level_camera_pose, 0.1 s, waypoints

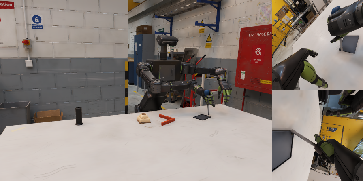R 500 357 1343, -22 54 -81, 96 -4 -29, 0, tips 65 96 79, 21 45 87, 5 39 82, -11 36 77, -29 44 74. L 662 346 1481, 0 100 1, -8 -1 100, 96, tips 15 11 123, 23 -104 125, 6 -104 125, -10 -40 66, -21 -40 60. Base. Camera 468, 0 19 98, 100 -1 0
R625589586478554419596496471000t500500500i500500500m500500500r500500500l500500500 L665586620500600501492499600096t500500500i500500500m500500500r500500500l500500500 B500500500

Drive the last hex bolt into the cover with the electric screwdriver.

R627587586480548415597499476000t499500501i500499494m500501494r500500494l500500498 L665586620500600500493500600096i501501501m500499499 B500501500
